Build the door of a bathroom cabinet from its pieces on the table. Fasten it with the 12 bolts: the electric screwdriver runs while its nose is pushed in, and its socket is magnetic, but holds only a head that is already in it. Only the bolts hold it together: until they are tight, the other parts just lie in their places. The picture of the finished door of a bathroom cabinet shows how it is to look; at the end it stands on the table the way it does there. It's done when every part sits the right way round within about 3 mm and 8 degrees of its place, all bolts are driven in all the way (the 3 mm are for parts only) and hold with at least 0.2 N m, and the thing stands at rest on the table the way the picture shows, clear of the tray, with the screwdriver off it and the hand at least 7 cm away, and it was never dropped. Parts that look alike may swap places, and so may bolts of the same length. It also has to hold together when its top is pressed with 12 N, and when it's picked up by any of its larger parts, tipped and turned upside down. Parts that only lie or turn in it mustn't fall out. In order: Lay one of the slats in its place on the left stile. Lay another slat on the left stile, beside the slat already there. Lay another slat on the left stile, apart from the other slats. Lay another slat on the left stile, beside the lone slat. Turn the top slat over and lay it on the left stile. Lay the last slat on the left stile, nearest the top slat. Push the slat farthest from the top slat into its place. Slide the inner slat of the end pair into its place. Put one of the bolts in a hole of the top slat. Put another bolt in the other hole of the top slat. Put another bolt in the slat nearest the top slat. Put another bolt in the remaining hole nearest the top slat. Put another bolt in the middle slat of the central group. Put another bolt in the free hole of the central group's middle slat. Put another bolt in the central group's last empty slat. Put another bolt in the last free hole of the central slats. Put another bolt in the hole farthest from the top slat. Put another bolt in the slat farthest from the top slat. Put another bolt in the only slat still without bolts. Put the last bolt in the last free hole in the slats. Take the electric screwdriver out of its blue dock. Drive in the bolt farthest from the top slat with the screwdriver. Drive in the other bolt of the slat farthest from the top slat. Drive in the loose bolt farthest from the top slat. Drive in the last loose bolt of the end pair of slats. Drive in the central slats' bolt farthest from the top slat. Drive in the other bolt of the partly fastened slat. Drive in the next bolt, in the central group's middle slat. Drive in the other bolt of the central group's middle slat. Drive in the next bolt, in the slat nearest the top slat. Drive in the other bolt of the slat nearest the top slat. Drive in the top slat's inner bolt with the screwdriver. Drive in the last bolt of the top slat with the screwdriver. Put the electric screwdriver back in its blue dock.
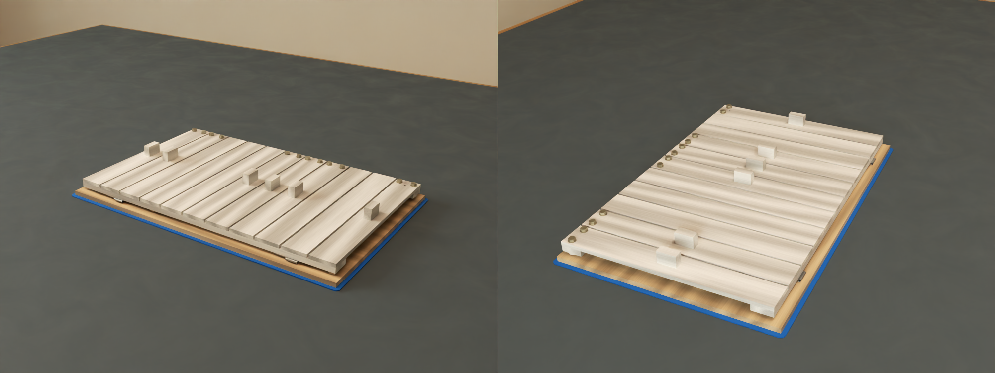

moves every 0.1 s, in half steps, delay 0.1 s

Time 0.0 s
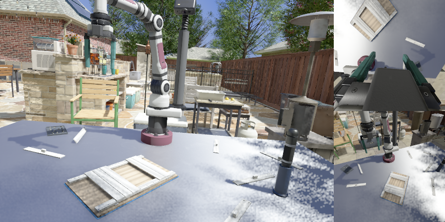C513 R442509446499600499400499502080

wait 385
R505502498500504500500
R513504494500508500500
R527508488501516497500
R541512479503524497493
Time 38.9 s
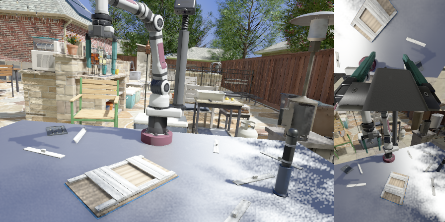C513 R444509445499600499400499506080

R554520473502532495500
R563526469502536495487
R567530468501538493500
R568532465501540493495
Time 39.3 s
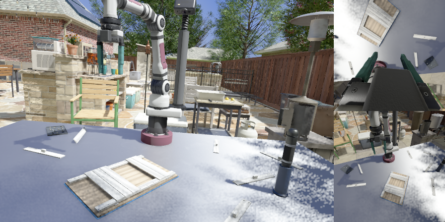C513 R457514438502600501405502532067

R568534465501540493500
R568536467502540495494
R568538465499540494500
R567540463499542494494
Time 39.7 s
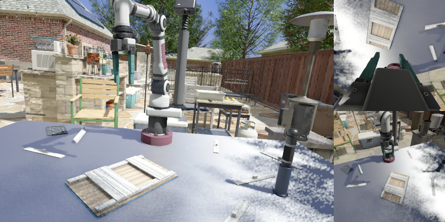C513 R469521432505600501416504554056

R566542461501542493500
R566542461501540493495
R568546461501540493500
R567548459501540493494
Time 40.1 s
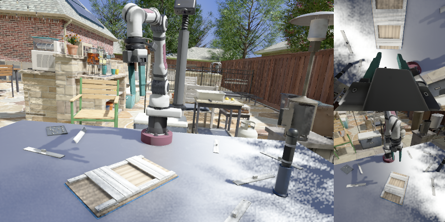C513 R483529425509600500435506576045

R566550457499540494500
R567552454499540494494
R569554453499542494500
R568556452499542494497
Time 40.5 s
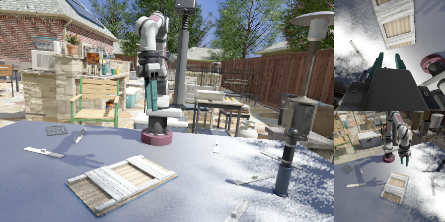C513 R496540416512599499460506591033

R569556449499540494500
R569558445499540492500
R570560446499540492500
R574562445499540494500
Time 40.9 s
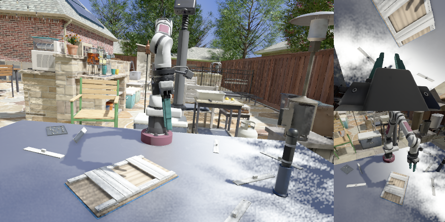C513 R511552406515599496488506599030

R574562445499540494500
R576562444499540494500
R576564444499538494500
R574564445499536494500
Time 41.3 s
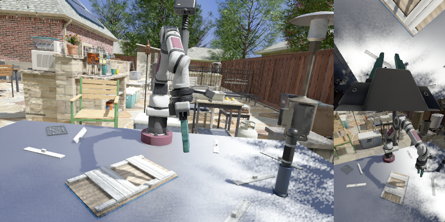C513 R526565395516598493516504599030

R575564447499536494500
R575564448498536495500
R575566448498536495500
R576566450498534495500
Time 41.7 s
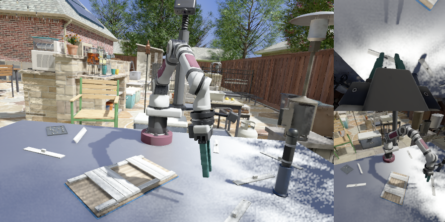C513 R541578385517598490540502592030

R572562454499532494500
R568558461498530495500
R554548469498522495500
R538534476498514495500
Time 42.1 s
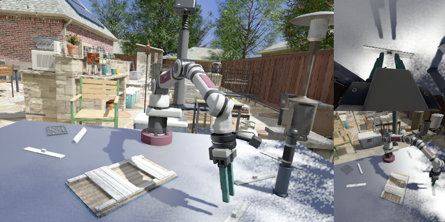C513 R555590377517598487559500581030

R521518484498508496500
R509508491497504499500
hold
hold
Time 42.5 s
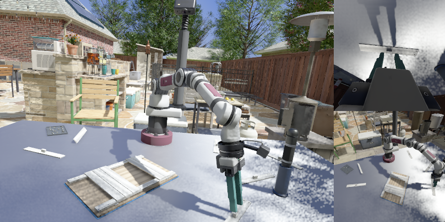C513 R559594375518597485563500578030

hold
hold
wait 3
R500504500
R500508500
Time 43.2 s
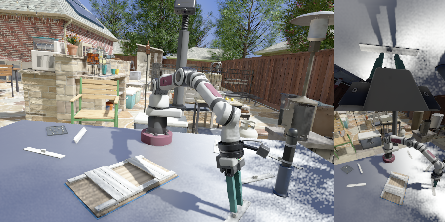C513 R559594375518597485563500578030

R500514500
R500516500
R500518500500502500500
R500518500
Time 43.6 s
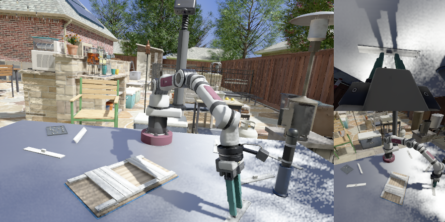C513 R559596375518597485563500578030

R500514500
R499508498
R499504498
hold
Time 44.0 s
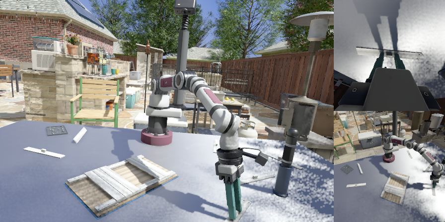C513 R559599374518597485564500577030

R500500500499500498470
hold
R500500500500500500500
hold
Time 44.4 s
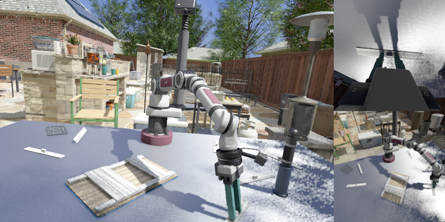C513 R559599374518597485564500577023

hold
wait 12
R498498501
R498492501
R495484502500496500500
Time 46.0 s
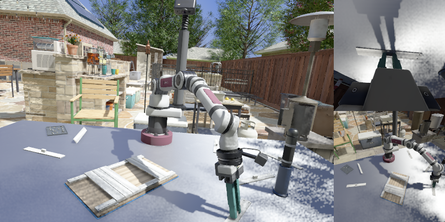C513 R559599375518597485564500577017

R482474508500490500500
R467464515500484500500
R452458524502474499500
R437456531503466501500
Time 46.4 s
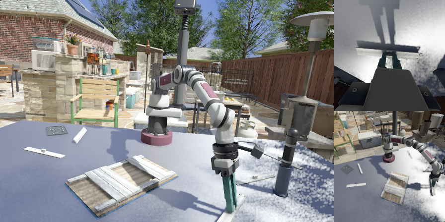C513 R556594376519597485559501581017

R428458535503462501500
R424464536501460502500
R422470537503458501500
R422474537503458501500
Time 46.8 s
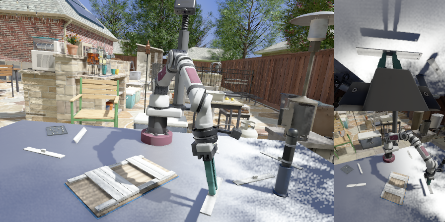C513 R542586382522597490537501593017

R422478537503458501500
R421482538501458502500
R421488538502458504500
R422492537503460503500
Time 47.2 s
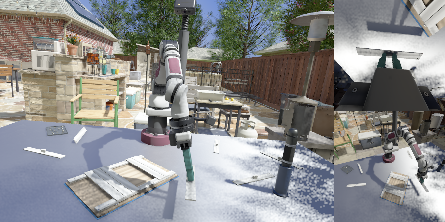C513 R526581389524597497508501600017

R422496535503460501500
R421498534503458501500
R422504535501458502500
R422508537501460502500
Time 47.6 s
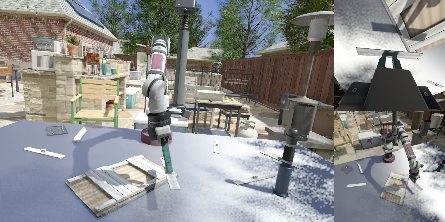C513 R508580397523597505476500597017

R420512536501458502500
R419516534503458501500
R419522534501458502500
R422526535501460502500
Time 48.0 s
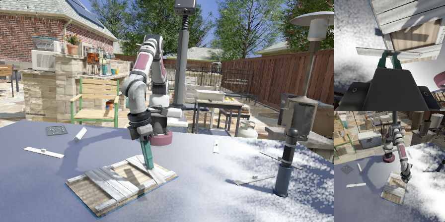C513 R494582404521597511453501588017

R427530533501462502500
R435534531501466502500
R453534521501476502500
R469532514501484502500
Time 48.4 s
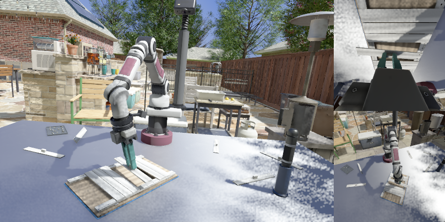C513 R479588410517597515431501573017

R483524506501492502500
R493516503
hold
hold
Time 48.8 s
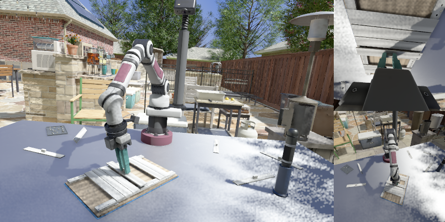C513 R475593412515597517426500568017

hold
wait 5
R500502500
R500504500
R500506500
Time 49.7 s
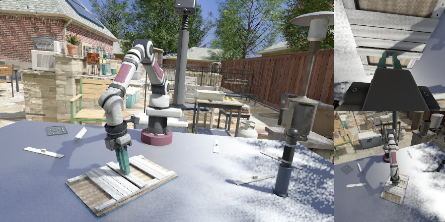C513 R475593412515597517426500568017

R500510500501500497500
R500512500
R500510500
R500506500
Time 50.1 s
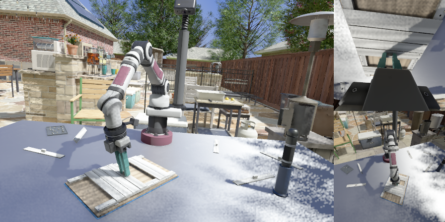C513 R475595412516597518426500568017

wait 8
R500504500500502500515
R500504500500502500510
R500502500
hold
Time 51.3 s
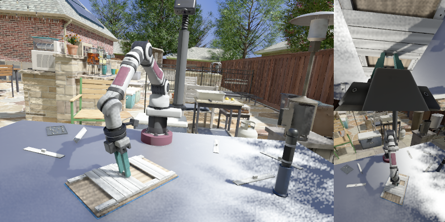C513 R475596412517597518427500568032

hold
hold
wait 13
R500494500
R502486499
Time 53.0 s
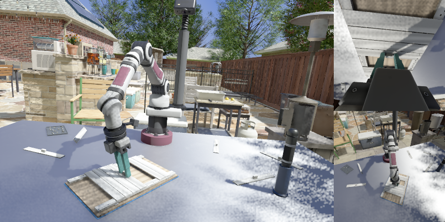C513 R475596412517597518427500568027

R512476501498496501500
R524468505498492501500
R546462505498486501500
R567460507496480500504
